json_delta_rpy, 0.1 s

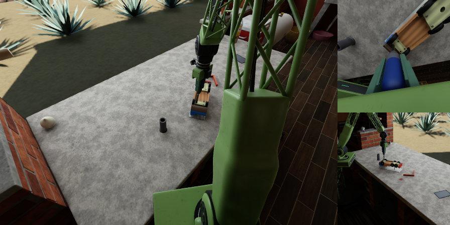R 646 -77 203, -5 -1 -100, 61 -79 -2, 32. Base. Head -8 48. Camera 17 184 740, 66 -9 -74, -14 -99 0

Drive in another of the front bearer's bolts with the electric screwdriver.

{"arm": {"grip": 0.00}}
